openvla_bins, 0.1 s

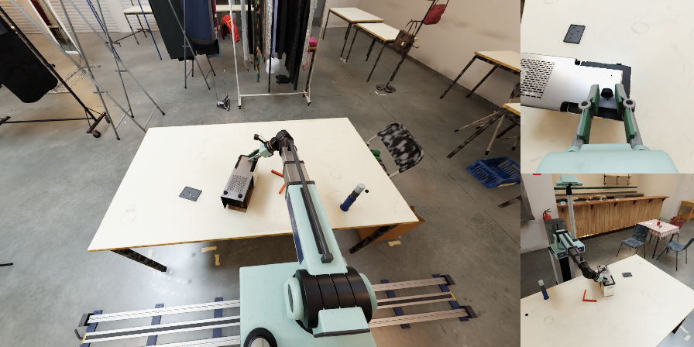R -53 -90 988, -76 36 54, 8 -77 63, 26. Base. Camera 1658, 0 -63 -78

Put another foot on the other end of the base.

127 128 128 127 139 119 69 128 128 128
